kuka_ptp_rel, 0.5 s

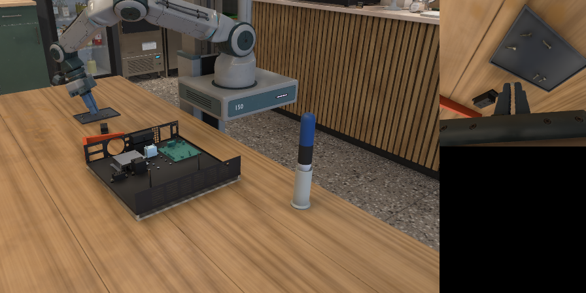R joints 93 65 -50 86 49 78 -18, -197 -436 805, 29 24 -93, -66 75 -1, 6. Torso joints 501. Base. Camera 1146 -868 1304, -72 54 -43, 59 80 0

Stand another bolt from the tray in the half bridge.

PTP_REL {A1 -6.24, A2 -7.58, A3 2.34, A4 12.40, A5 -2.13, A6 -20.12, A7 -26.48}
GRIP(0.1)
